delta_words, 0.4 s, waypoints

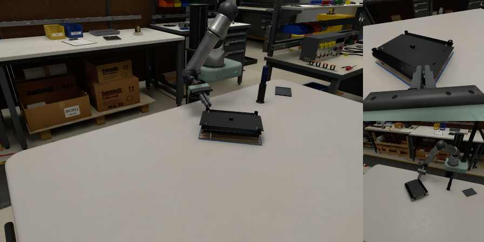R 132 494 1143, 40 40 -83, -90 0 -43, 6. Base. Camera 576, 0 46 89, 100 -1 0

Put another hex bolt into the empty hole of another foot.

R left 1 down 2 away 1 close 6 B500500500
